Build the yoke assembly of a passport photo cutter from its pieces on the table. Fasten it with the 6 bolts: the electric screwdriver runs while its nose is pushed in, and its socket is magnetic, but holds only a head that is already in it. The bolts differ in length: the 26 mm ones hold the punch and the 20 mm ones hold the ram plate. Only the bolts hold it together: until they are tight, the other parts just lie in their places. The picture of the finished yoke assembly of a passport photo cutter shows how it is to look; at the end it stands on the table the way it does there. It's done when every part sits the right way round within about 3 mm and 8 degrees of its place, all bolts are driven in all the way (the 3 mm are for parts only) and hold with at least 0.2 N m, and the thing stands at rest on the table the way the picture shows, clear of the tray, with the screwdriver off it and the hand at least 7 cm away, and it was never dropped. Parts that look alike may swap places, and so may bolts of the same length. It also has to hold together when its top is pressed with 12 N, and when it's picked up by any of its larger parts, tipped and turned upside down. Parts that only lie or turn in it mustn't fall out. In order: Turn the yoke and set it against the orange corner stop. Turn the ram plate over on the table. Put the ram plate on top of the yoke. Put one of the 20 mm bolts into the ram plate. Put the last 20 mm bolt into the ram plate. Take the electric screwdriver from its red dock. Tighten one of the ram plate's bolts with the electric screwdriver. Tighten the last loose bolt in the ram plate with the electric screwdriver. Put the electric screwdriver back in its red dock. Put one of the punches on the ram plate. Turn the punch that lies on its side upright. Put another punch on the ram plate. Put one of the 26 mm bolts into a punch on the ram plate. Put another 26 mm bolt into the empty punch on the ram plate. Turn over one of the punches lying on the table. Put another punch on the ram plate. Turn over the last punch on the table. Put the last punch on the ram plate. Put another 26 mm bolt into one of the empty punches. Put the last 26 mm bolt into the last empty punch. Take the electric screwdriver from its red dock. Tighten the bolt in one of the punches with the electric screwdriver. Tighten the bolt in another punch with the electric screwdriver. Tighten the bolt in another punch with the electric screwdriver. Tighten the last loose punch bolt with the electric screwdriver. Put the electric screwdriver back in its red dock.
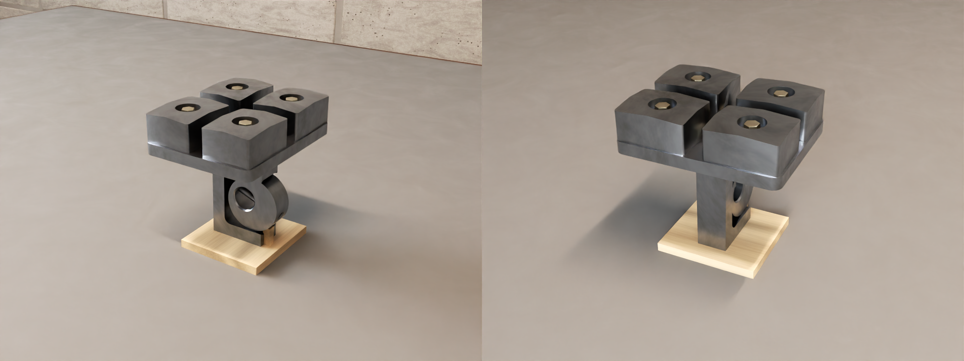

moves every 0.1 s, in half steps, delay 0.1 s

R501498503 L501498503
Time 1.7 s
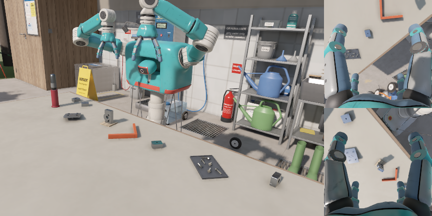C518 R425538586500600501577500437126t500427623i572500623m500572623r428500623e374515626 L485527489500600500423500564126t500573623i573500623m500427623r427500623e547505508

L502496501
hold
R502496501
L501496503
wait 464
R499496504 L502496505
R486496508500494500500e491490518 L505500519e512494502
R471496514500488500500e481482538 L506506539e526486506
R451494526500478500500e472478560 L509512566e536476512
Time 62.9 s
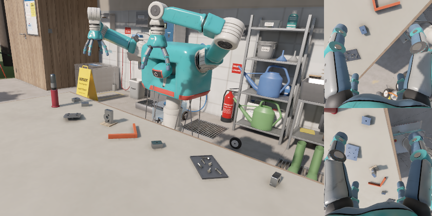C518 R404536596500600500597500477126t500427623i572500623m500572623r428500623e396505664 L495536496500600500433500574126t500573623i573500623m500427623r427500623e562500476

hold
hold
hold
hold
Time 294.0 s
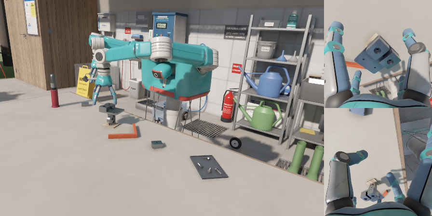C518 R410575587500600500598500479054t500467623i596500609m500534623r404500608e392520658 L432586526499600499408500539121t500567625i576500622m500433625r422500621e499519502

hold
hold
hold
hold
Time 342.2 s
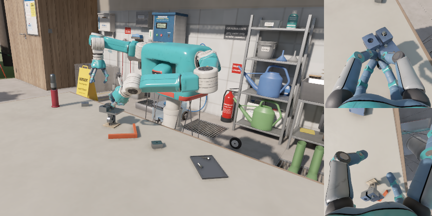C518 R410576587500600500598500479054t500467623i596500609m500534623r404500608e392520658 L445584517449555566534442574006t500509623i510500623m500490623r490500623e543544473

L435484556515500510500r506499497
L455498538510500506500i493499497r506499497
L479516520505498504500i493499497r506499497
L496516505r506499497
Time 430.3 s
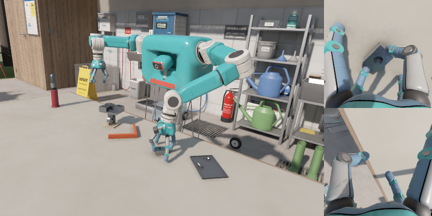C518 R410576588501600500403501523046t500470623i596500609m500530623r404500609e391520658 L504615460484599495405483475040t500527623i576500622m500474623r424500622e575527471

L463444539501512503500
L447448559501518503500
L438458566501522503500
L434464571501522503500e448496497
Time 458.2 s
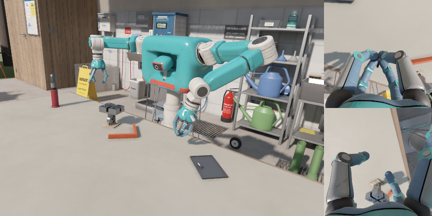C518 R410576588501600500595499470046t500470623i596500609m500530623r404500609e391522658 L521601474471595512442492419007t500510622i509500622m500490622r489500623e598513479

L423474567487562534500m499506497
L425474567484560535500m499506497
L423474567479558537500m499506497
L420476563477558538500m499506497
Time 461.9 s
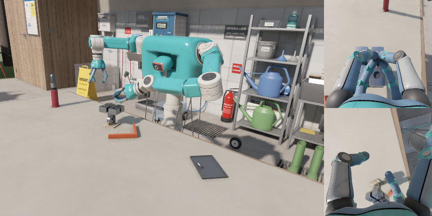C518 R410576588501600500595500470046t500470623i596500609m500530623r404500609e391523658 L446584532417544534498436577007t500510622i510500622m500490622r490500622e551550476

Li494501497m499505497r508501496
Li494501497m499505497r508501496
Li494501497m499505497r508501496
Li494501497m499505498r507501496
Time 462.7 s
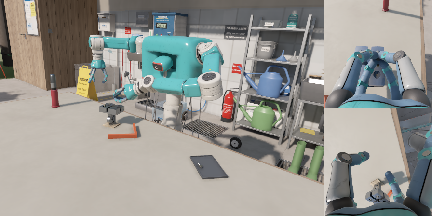C518 R410576588501600500595500470046t500470623i596500609m500530623r404500609e391523658 L446584532417545534497437578007t500510622i509500623m500490623r490500622e550550476

L507506498i494501497m499505497r508501496
L508508497i494501497m499505498r507501496
L508506497i494501497m499505498r507501496
L505504498i494501497m499505498r508501496
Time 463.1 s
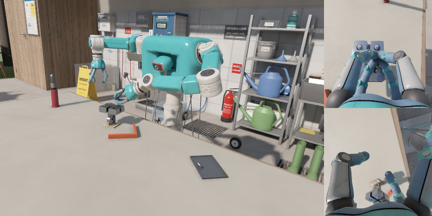C518 R410576588501600500595500470046t500470623i596500609m500530623r404500609e391523658 L448586532421551533493439579007t500510622i509500623m500490622r490500622e549547475

L502502501i494501496m499505497r508501496
L502502501i494501496m499505497r508501496
L502502501i494501497m499505498r507501497
Li494501497m499505498r507501496
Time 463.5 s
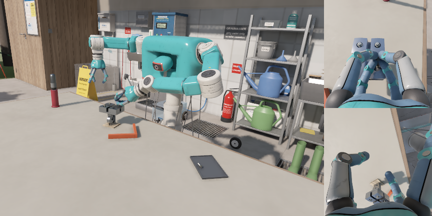C518 R410576588501600500595499470046t500470623i596500609m500530623r404500609e391523658 L448588531421551533493439579006t500510622i509500622m500490622r490500622e550547475

Li494501497m499505498r508501496
Li494501497m499505497r508501496
Li494501497m499505497r508501496
Li494501497m499505497r507501496
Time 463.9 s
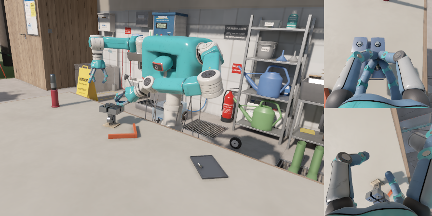C518 R410576588501600500595500470046t500470623i596500609m500530623r404500609e391523658 L448588531421551533493439579007t500510622i509500622m500490622r490500622e550548475

Li494501497m499505498r507501496
Li494501497m499505498r507501496
Li494501497m499505498r507501496
Li494501497m499505497r508501496
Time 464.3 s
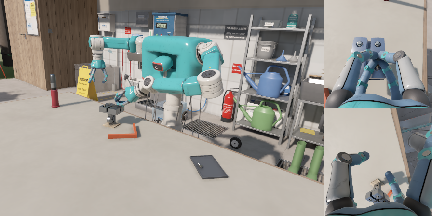C518 R410576588501600500595500470046t500470623i596500609m500530623r404500609e391523658 L448588531421551533493439579007t500510622i509500622m500490622r490500622e550548475

L501500503i494501497m499505497r508501496
L502502501i494501497m499505497r507501496
L500502500i494501497m499505498r507501496
L503502499498500499500i494501497m499504498r507501496
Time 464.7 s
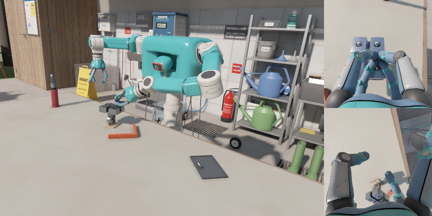C518 R410576588501600500595500470046t500470623i596500609m500530623r404500609e391523658 L448589531420551533493439579006t500510622i509500622m500490622r490500622e550548475

L502498501500500500500i494501497m499504498r507501497
L500496500500500500500i494501497m499504498r507501497
Li494501497m499504498r506501497
L502498501i494501497m499504499r507501497
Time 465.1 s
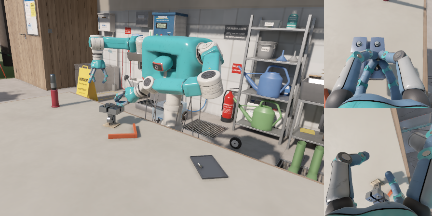C518 R410576588501600500595500470046t500470623i596500609m500530623r404500609e391523658 L448589531420551533493439579007t500510622i510500622m500491622r490500622e550548475

Li494501497m499504499r507501497
Li494501497m499504499r507501497
Li494501497m499504498r507501497
L500496500i494501497m499504498r507501497
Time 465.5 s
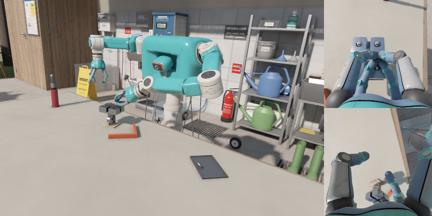C518 R410576588501600500595500470046t500470623i596500609m500530623r404500609e391523658 L448589531420551533493439579007t500510622i510500622m500491623r490500622e550548475

L501486503i494502497m499504498r507502497
L499478504500500504500i494502497m499504498r507502496
L495474507504500512500i494502497m499504498r507502496
L493478508505500515500i494502497m499504498r507502496
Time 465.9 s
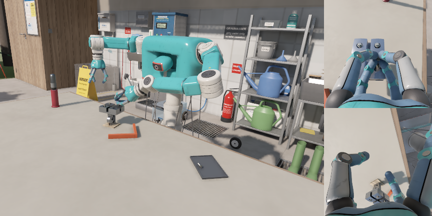C518 R410576588501600500595499470046t500470623i596500609m500530623r404500609e391523658 L448587532420550533494439579007t500510622i510500622m500490623r490500623e550548475

L496486505505500510500i494502497m499504498r507502496
Li494502497m499504498r507502496
L500496500t500496498i494502497m499504498r507502497
Li494502497m499504498r507502497
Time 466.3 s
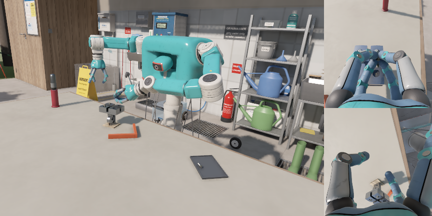C518 R410576588501600500595499470046t500470623i596500609m500530623r404500609e391523658 L447584533417543534498436577007t500510622i510500622m500490623r490500622e552551476

Li494502497m499504498r507502497
Li494502497m499504498r507502496
Li494502497m499504498r507502496
Li494502497m499504498r507502496
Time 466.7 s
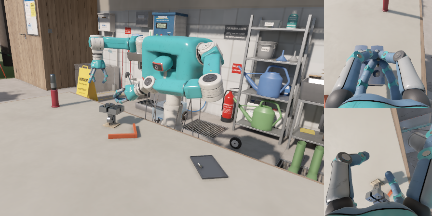C518 R410576588501600500595500470046t500470623i596500609m500530623r404500609e391523658 L447584532417543534498436577007t500510622i510500622m500490623r490500623e552551476

Li494502497r507502496
Li494502497r507502496
Li494502497r507502496
Li494502497m499504498r507502497
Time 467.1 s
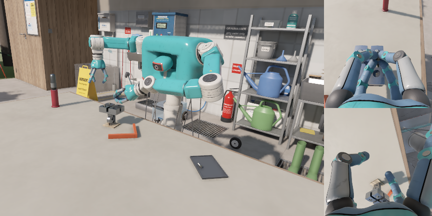C518 R410576588501600500595500470046t500470623i596500609m500530623r404500609e391523658 L447584532417543534498436577007t500510622i510500622m500490623r490500622e552551476

Li494502497m499504498r507502497
Li494502497r507502496
Li494502497r507502496
Li494502497r507502496
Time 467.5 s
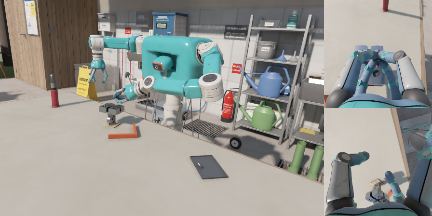C518 R410576588501600500595500470046t500470623i596500609m500530623r404500609e391523658 L447584532417543534498436577007t500510622i510500622m500490623r490500622e552551476

Li494502498r507502497
Li494502498r507502497
Li494502497r507502496
Li494502497r507502496
Li494502497r507502496
Li494502497r507502497
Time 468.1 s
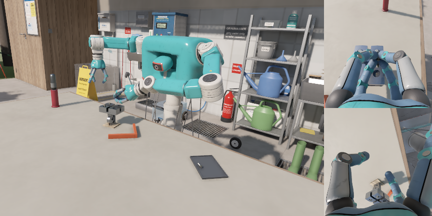C518 R410576588501600500595499470046t500470623i596500609m500530623r404500609e391523658 L447584532417543534498436577007t500510622i509500623m500490623r490500622e552551476

L502498501498500495500i494502497r507502497
L503500497493500484500i494502497r507502497
L504502495493500484500i494502497r507502496
L508504497i494502497r507502496
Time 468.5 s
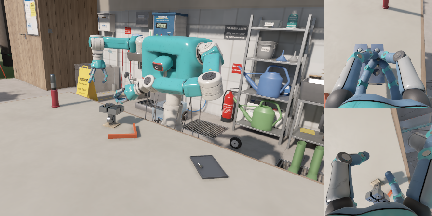C518 R410576588501600500595500470046t500470623i596500609m500530623r404500609e391523658 L447585532419548533495438578007t500510622i509500623m500490623r490500623e550548475

L510506497i494502497r507502496
L507506498i494502497r507502497
L504504500i494502497r507502497
L503504499i494502497r507502497
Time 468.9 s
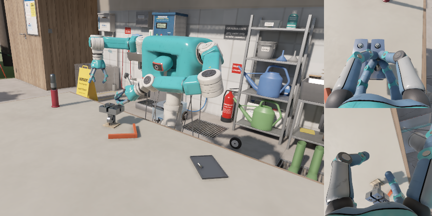C518 R410576588501600500595500470046t500470623i596500609m500530623r404500609e391523658 L448587531421551532493439579007t500510622i509500623m500490623r490500622e550547475

L502502501i494502497r507502496
L502502501i494502497r507502496
Li494502497r507502496
L502498501i494502497r507502497
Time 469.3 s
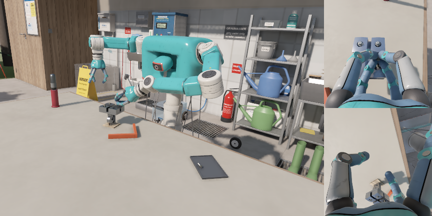C518 R410576588501600500595500470046t500470623i596500609m500530623r404500609e391523658 L448588531421551532493439579007t500510622i509500623m500490623r490500622e551548475

Li494502497r507502497
Li494502497r507502497
Li494502497r507502496
Li494502497r507502496
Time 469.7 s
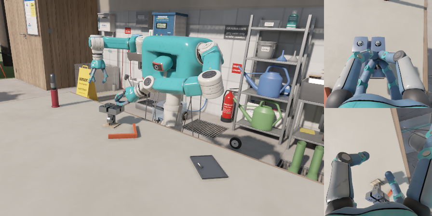C518 R410576588501600500595500470046t500470623i596500609m500530623r404500609e391523658 L448588531421551532493439579007t500510622i509500623m500490623r490500623e551548475

Li494502497r507502496
Li494503497r507502497
Li494503497r507502497
Li494503497r507503497
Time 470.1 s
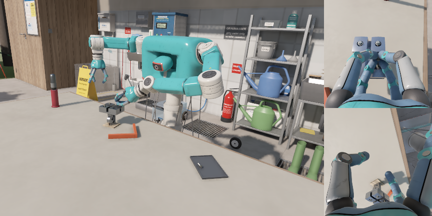C518 R410576588501600500595499470046t500470623i596500609m500530623r404500609e391523658 L448588531421551532493439579007t500510622i509500623m500490623r490500622e551548475

L501498503i494503497r507503496
L502502501i494503497r507503496
L502502501i494503497r507503496
L502500501i494503497r507503496
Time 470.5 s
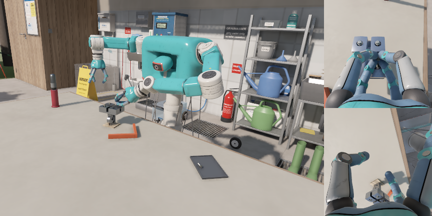C518 R410576588501600500595499470046t500470623i596500609m500530623r404500609e391523658 L449589531421551532493439579007t500510622i509500623m500490623r490500623e551548475

Li494503497r507503496
Li494503497r507503497
Li494503497r507503497
Li494503497r507503497
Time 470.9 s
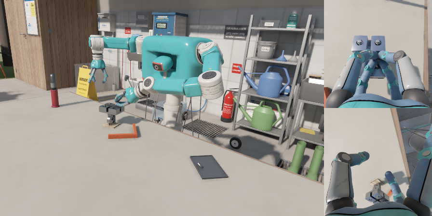C518 R410576588501600500595500470046t500470623i596500609m500530623r404500609e391523658 L449589531421551532493439579007t500510622i509500623m500490623r490500623e551549475

Li494503497r507503496
L502498501i494503497r506502496
Li495503497r506502497
L504498501t500497499i495502497m499503498r506502497
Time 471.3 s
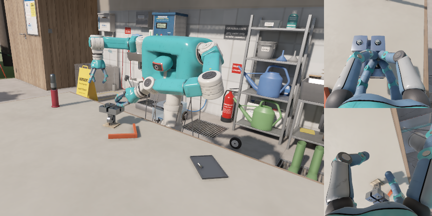C518 R410576588501600500595500470046t500470623i596500609m500530623r404500609e391523658 L449589531420551532493439579007t500510622i509500623m500490623r490500622e551549475

L506498500i495502497r505502497
L507498498i495502497r505502497
L508498497i495502498r505502498
L508498497t500497499i495502498r505502498
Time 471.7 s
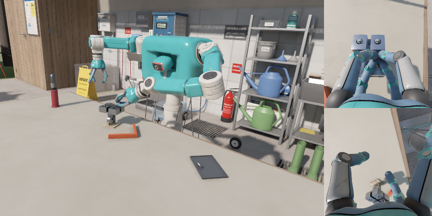C518 R410576588501600500595500470046t500470623i596500609m500530623r404500609e391523658 L450589531420551532493439579007t500511623i510500622m500491622r490500622e552549475

L507498498t500497498i495502498r505502498
L504496500t500496498i496502498m500502499r505502497
L503494499i496502498r505502497
Li496502498r505502497
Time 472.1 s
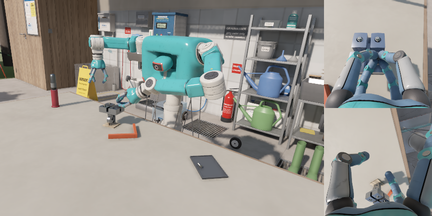C518 R410576588501600500595499470046t500470623i596500609m500530623r404500609e391523658 L451590530421551532493439579007t500510623i510500623m500490622r490500622e553549475

L502496501i495502498r505502498
Li495502498r505502498
Li495502497r505502498
Li495502498r505502498
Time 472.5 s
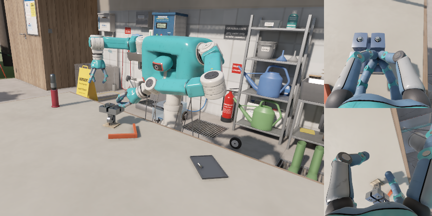C518 R410576588501600500595500470046t500470623i596500609m500530623r404500609e391523658 L451589530421551532493439579006t500510622i510500623m500490622r490500622e553548475

Lt500498499i496502498r504502498
Lt500499499i498501499m500501499r502501499
Lt500501500i501500500m500499500r499500500
Lt500502500i502500500m500498500r498500500
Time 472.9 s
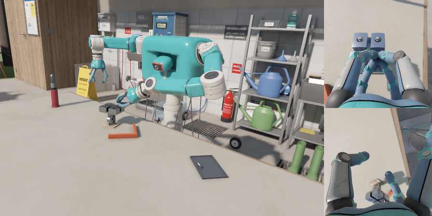C518 R410576588501600500595500470046t500470623i596500609m500530623r404500609e391523658 L451589530421551532493439579007t500510622i510500623m500490622r490500623e553548475

Lt500503500i503500500m500497500r497500500
Li503500500m500497500
Lt500502500i503500500r498500500
Lt500502500i503500500m500498500r498500500
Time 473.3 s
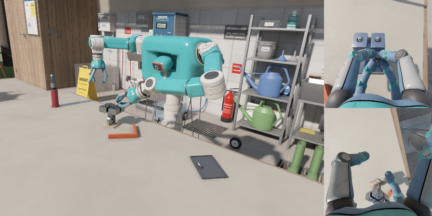C518 R410576588501600500595500470046t500470623i596500609m500530623r404500609e391523658 L451589530421551532493439579013t500513623i513500623m500487622r487500623e553548475

Lm500498500
L504496500m500498501
L507494498t500501501
L510492497
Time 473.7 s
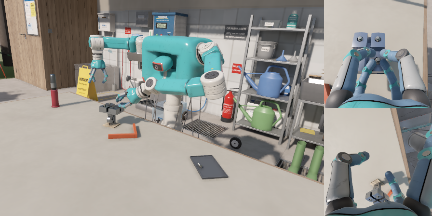C518 R410576588501600500595499470046t500470623i596500609m500530623r404500609e391523658 L451589530421551532493439579016t500515623i515500623m500485623r486500623e554548475

L511490498
L510482495
L510470495
L507464498
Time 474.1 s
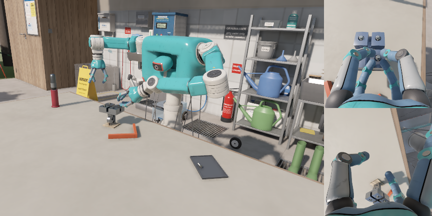C518 R410576588501600500595499470046t500470623i596500609m500530623r404500609e391523658 L453587529420551532493439579018t500515623i515500623m500485623r486500623e556547474

L506466500r499500501
L504476500
hold
hold
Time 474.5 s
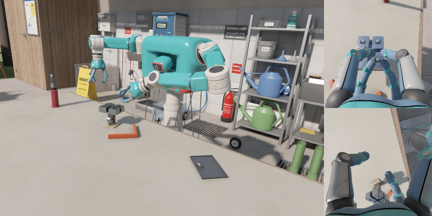C518 R410576588501600500595500470046t500470623i596500609m500530623r404500609e391523658 L454582529421551532493439579018t500515623i515500623m500485623r485500623e557543473

hold
L501496503
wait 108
L507492494503498497500
L515484484505494491500
L532490467514488482500
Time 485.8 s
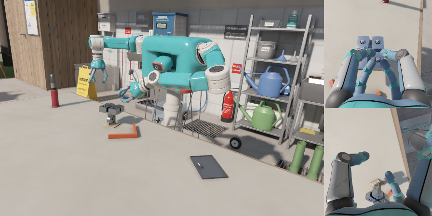C518 R410576588501600500595499470046t500470623i596500609m500530623r404500609e391523658 L455581528421552532492439578018t500515623i515500623m500485623r484500624e557542473

L551504451522480472500
L565512437526472465500
L570514430528468461500e560438495
L570514429526466461500
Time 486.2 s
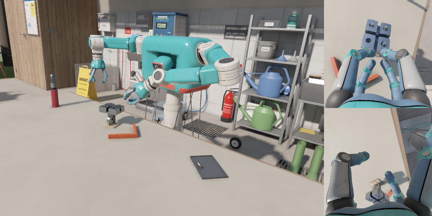C518 R410576588501600500595499470046t500470623i596500609m500530623r404500609e391523658 L465582518427562530469432566018t500515623i515500623m500485623r484500624e567532471

L571514427523464462500
R502498501 L572514425523462462500
L571512422523460464500
L571514422520458465500
